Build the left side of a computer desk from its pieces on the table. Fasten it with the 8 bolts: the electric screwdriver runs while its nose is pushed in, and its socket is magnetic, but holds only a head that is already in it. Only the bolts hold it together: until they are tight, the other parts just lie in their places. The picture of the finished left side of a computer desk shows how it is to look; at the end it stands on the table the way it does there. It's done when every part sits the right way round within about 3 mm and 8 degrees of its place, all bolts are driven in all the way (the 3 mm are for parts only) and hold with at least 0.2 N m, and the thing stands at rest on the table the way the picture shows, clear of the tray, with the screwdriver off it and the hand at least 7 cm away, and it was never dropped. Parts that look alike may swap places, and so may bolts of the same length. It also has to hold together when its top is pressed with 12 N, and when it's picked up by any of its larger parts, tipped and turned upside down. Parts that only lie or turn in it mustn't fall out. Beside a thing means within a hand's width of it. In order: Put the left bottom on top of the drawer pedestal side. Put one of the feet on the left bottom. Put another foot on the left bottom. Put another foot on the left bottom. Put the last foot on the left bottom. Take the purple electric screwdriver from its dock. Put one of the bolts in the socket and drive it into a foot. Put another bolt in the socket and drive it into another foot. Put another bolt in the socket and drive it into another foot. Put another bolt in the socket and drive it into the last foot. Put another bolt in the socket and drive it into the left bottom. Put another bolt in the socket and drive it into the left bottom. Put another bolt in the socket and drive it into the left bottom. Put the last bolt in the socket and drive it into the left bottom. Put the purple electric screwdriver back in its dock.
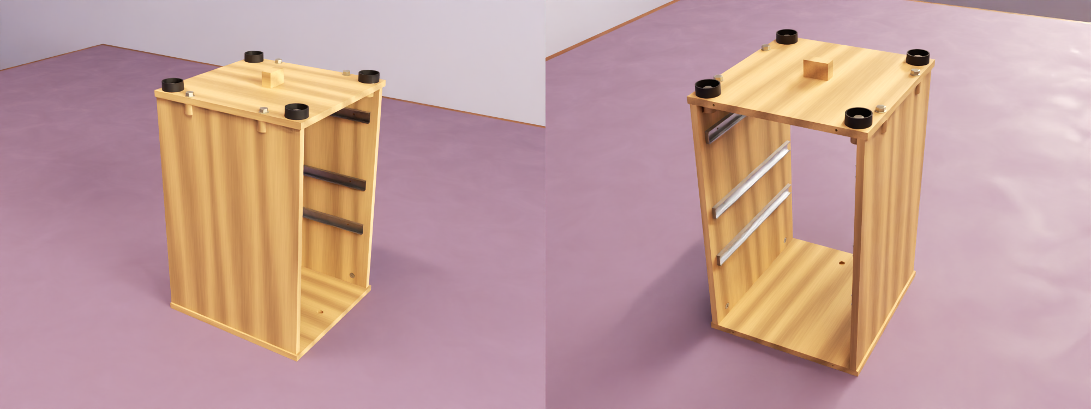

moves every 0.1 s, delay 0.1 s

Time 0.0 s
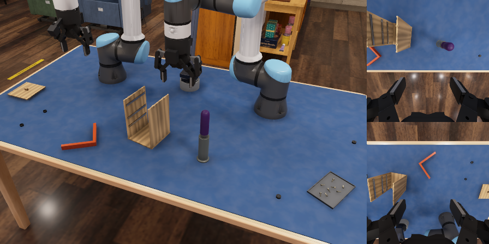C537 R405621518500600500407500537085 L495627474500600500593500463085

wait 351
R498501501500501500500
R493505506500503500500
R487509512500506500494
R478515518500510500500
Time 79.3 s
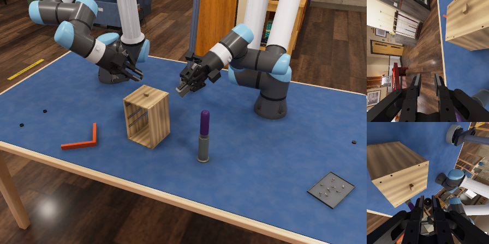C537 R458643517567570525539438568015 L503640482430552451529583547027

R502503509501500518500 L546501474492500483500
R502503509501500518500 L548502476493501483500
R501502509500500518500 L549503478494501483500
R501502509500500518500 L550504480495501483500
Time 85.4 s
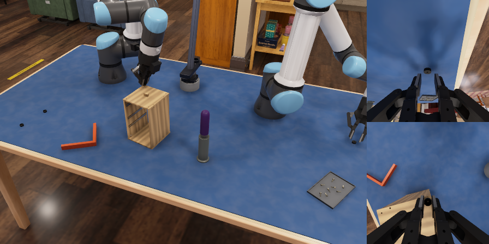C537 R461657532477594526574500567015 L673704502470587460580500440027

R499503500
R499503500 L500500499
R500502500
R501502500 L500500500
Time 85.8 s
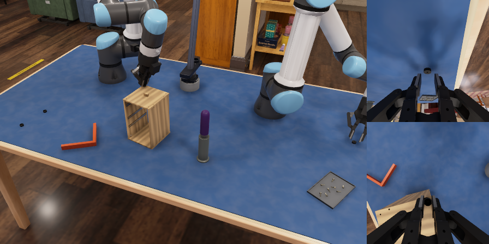C537 R461658532477594526574500567015 L673704502470587460580500440027

hold
R500501500
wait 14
L500501500
L499501500
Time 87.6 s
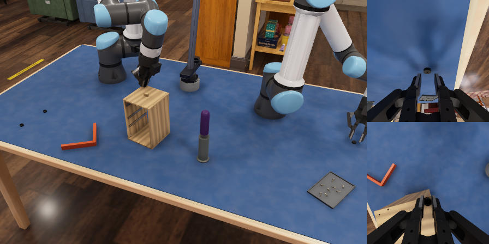C537 R461658532477594526574500567015 L673704502470587460580500440027

L499502500
L499502501
L499503501
L500503500
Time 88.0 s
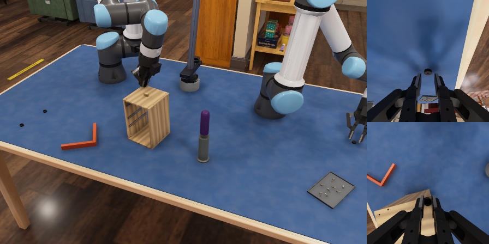C537 R461658532477594526574500567015 L672705502470587460580500440027

hold
L500502500
L500503500
L500503500
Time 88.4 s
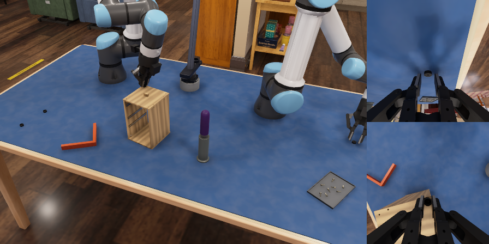C537 R461658532477594526574500567015 L672706502470587460580500440027

L499503500
L499503500
R500500500 L500500500
hold
hold
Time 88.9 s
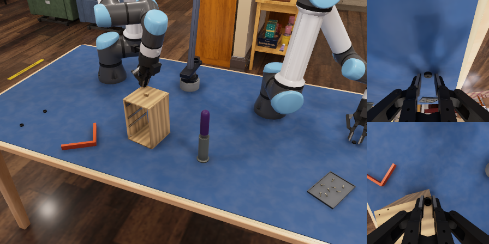C537 R461658532477594526574500567015 L672707502470587460580500440027

hold
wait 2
L499500500500500500473
hold
hold
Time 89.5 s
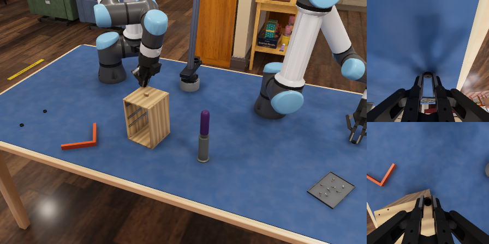C537 R461658532477594526574500567015 L672707502470587460580500440015

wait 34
L500498500
L500490499
R500499500500500500514 L499480497501499500500
R500499500500500500509 L494470491503496501500
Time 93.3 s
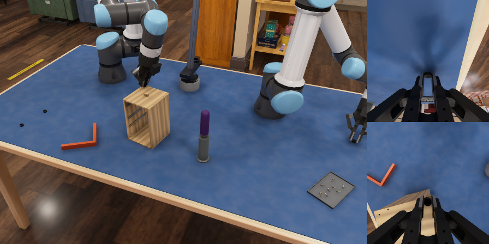C537 R461658532477594526574500567015 L672704502470587460580500440015

R500497500 L488463483504492501500
R500490500 L481463475506488502500
R499484498500500497500 L475467471506485503500
R497481496500500491500 L470469471505485503500
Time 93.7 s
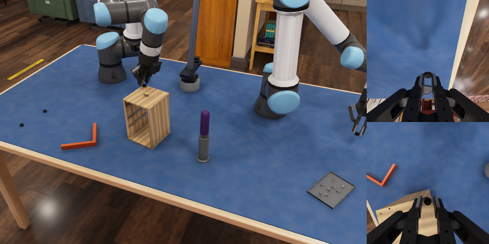C537 R461655531477594525574499568024 L665688493475589463588506453015

R495483493501500486500 L467471473503485503500
R494489491501500484500 L464472474502486503500
R494496491501500482500 L461474475501487504500
R494497491501500481500 L460475475500487504500
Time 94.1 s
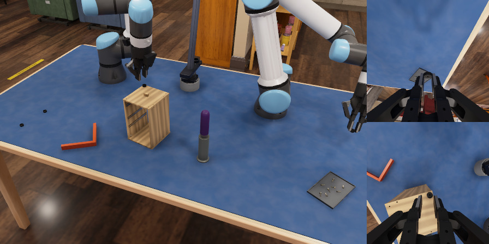C537 R459649529494596526572486568024 L652677483479590463595510472015

R494496491500500482500 L459478476499488505500
R494497491500500482500 L456480477498489505500
R495497491500500481500 L455482478497489506500
R495496491500500481500 L454485479497490507500
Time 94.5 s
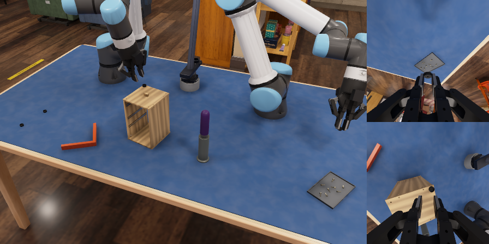C537 R456648524524593527564465568024 L631666471481589458598517492015

R494495491500500481500 L452487479498490507500
R494496491500500482500 L452488481498491507500
R494496491500501482500 L451488483497491508500
R494496491500501481500 L450488486497492509500
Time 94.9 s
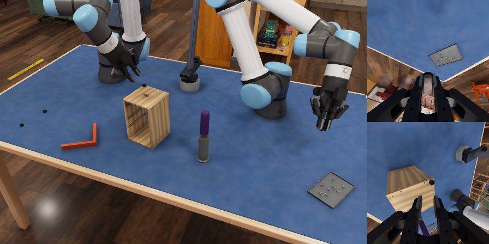C537 R454646521545585526554450568024 L613661464480586454597526505015

R494496491499500481500 L449488489497492510500
R494496491499500482500 L448488492497492511500
R494495491499501482500 L447487495498493511500
R494496491500501481500 L448486498498494511500
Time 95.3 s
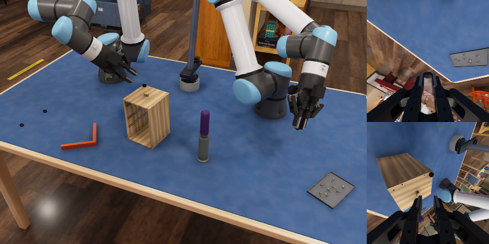C537 R451644517570567525536437569024 L587655458473581447589541518015

R494496491500500481500 L448486501499494512500
R493496490499500482500 L448487505499495513500
R494495490499501482500 L448487507500495513500
R496495491499501481500 L448487509500495514500
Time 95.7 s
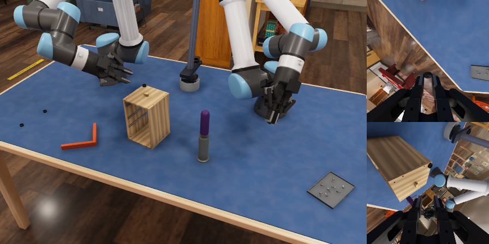C537 R448642512586546523519431570024 L564649460465575444579556525015

R501496492499501483500 L449488511501496514500
R510497493500501487500 L449489513502497515500
R517498496500500491500 L449491514502497515500
R516500499 L449493516503497516500
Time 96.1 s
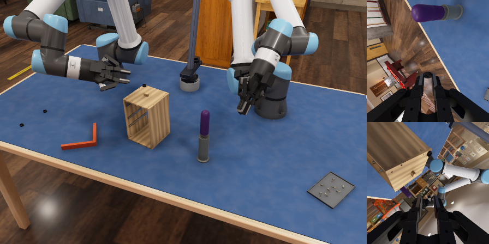C537 R450640509594528521506430571024 L544644464455569443566568531015

R512500500 L449494518504498516500
R508500500501500499500 L449495520505499517500
R504500500 L451496522506499517500
R502500500 L453498524507499517500
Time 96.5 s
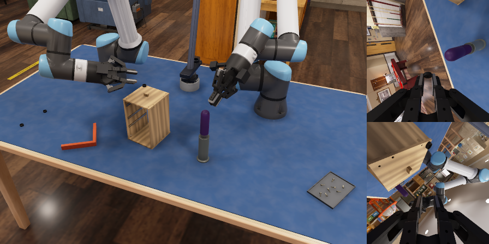C537 R455640509595524521502429570024 L519641474441560445544580540015

R502499500 L455499526508500517500
L458499528509501517500
L460499530510502517500
L464500531510502516500
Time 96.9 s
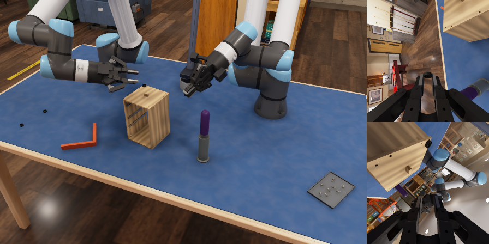C537 R456640509595524521502429570024 L500640486428550452524583551015

L466500533511503515500
L468500534511503514500
L466501533511503514500
L463501527509503511500
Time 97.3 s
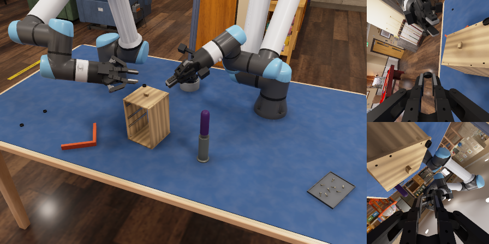C537 R456640509595524521502429570024 L485639501417541462508576564015

L462501519507503508500
L466501510504502505500
L474500504
L484500500
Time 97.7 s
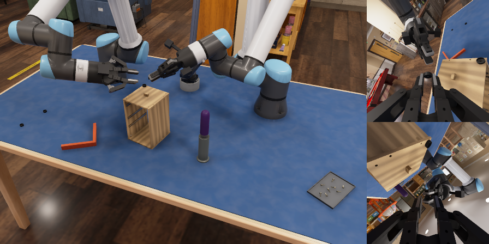C537 R456640509595524521502429570024 L471640508413536467503570571015

L492501499
L497501498
hold
hold
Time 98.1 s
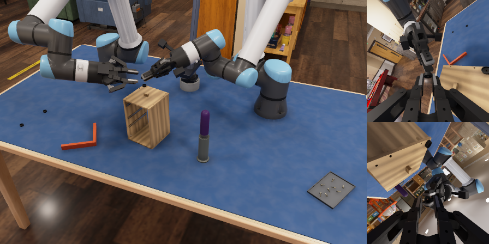C537 R456640509595524521502429570024 L466640508412536468503570571015

hold
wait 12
R503500499
R508501499499500500500
R509501499
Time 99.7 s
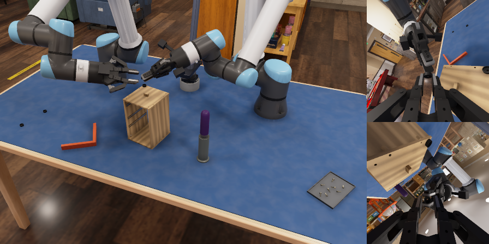C537 R458640509595524521502429571024 L467640508412536468503571571015

R507500500
R504500500
hold
hold
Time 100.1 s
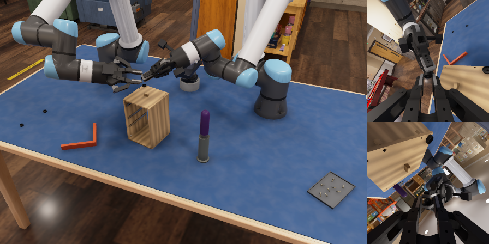C537 R460640509595524521502430571024 L467640508412536468503571571015

R500500500500500500476
hold
hold
hold
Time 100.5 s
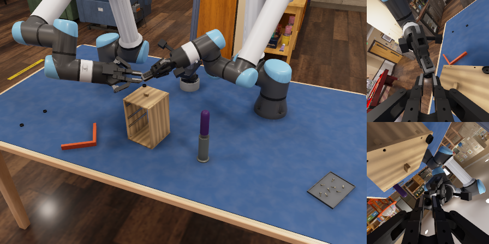C537 R460640509595524521502430571015 L467640508412536468503571571015

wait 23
L500500500500500500515
L500500500500500500512
hold
hold
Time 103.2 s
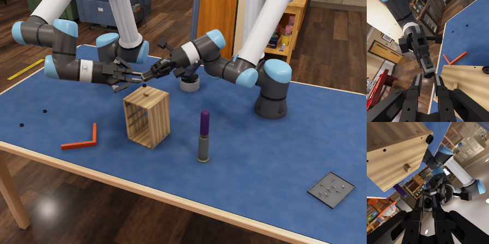C537 R460640509595524521502430571015 L467640508412536468503571571027

hold
R496500500500500501500 L505500500
R490501500500500503500 L513499500
R490501500501500507500 L524499498500499498500
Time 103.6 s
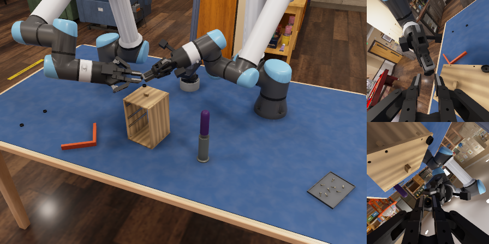C537 R458640509594525521503430571015 L468640508412536468503571571027

R493502500501499512500 L536499495501499495500
R497503500501499515500 L540497490501498491500
R497503500500499517500 L541495486502496486500
R497504500500499519500 L539494484503496483500
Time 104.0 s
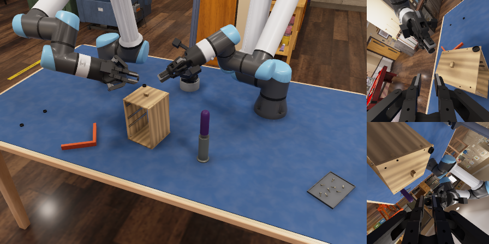C537 R455642508587544523517430570015 L486638504418546466509569572027

R497503501500500519500 L539493484503496481500
R497503501500500519500 L540492483504497481500
R496503500500500519500 L541492483506498481500
R496503500501499518500 L541492483508499482500
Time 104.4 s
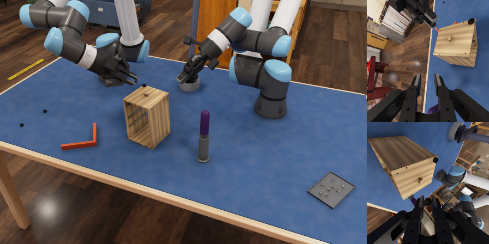C537 R454643509573564524533436570015 L501636498432565466521562576027

R497503500501499518500 L542491483509500483500
R497503500500500519500 L541492484510501484500
R496503500500500519500 L538492486510502486500
R496503500500500518500 L531493488508502489500
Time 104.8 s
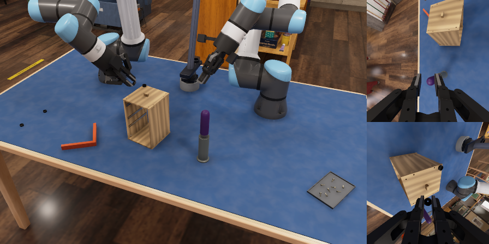C537 R452644508553581525549446569015 L518632491449583476535545582027

R496503500500499518500 L521496491506501493500
R496502500500499518500 L512498495504501495500
R496502500500500518500
R496502500499500518500
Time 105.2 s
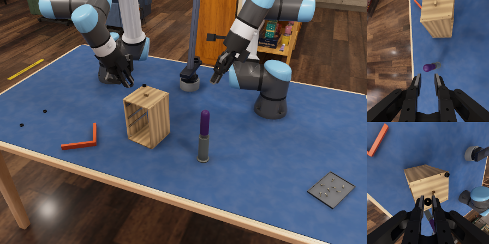C537 R450645508530592526561461569015 L527631488456588484540536584027

R496503500500500518500 L500500499
R496503500500500519500
R496503500500500519500
R496504501499499518500
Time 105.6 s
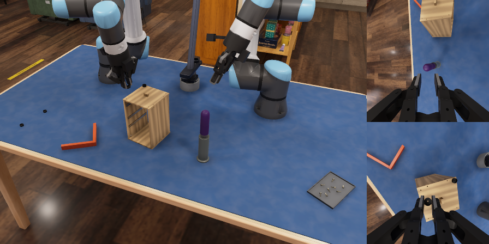C537 R448647508500597525571482569015 L526631487457589484540535585027

R496507501499499517500
R497512500499500515500
R497519500500500511500
R498518501500500507500
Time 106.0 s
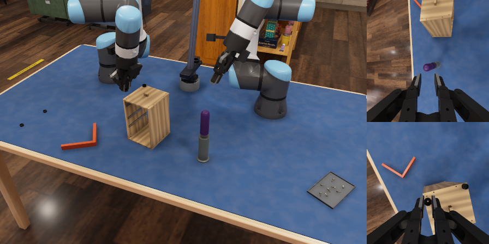C537 R447651508481595524572497569015 L526631487457589484540535585027

R500513501
R501508500
R500506500
R500504500
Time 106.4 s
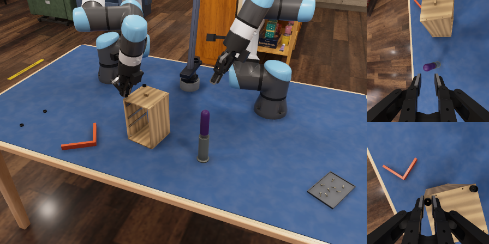C537 R446656508477594524572500569015 L527631487456589484540535585027

R500503500
hold
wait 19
R500501500
R500502500
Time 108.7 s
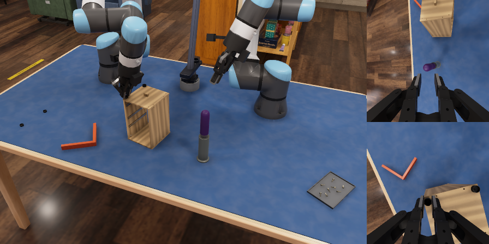C537 R446657508477594524572500569015 L526631487456589484540535585027

R500503500
R500502500
R500502500
R500502500
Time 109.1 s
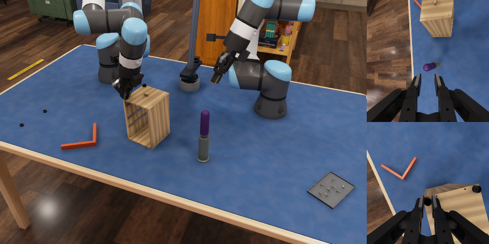C537 R446658508477594524572500569015 L526631487456589484540535585027

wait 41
R500500500
R500500500500500500514
R500500500500500500509
hold
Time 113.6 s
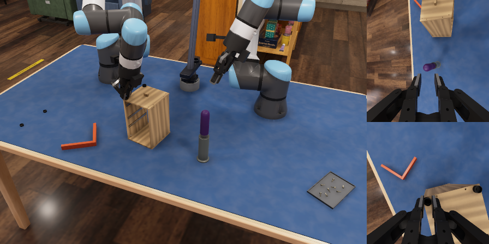C537 R446658508477594524572500569028 L526631487456589484540535585027

hold
R500498500
R499492500
R496487502
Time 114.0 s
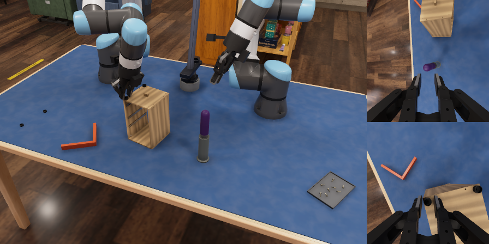C537 R446658508477594524572500569024 L526631487456589484540535585027

R483490508499500499500
R469498514498500498500
R461507518497500497500
R457514520497500497500 L500500500
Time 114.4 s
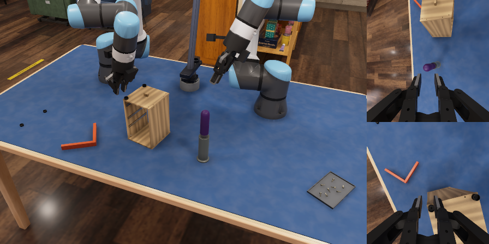C537 R439654512479595523572500569024 L526631487456589484540535585027

R456517520497500497500
R456517520497500498504
R457517520497500498500
R457518520497500498497
